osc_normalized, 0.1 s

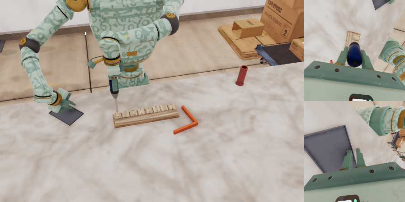R 358 -348 783, -40 41 -82, -56 59 58, 13. L 486 -130 986, -1 -2 -100, -100 -1 1, 37. Base. Camera 1365 -165 1711, -71 16 -69, 22 98 0

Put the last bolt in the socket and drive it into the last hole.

[0.005, -0.010, 0.001, 0.000, 0.000, 0.000, 0.76, 0.000, 0.000, 0.000, 0.000, 0.000, 0.000, 0.51, 0.000, 0.000, 0.000]
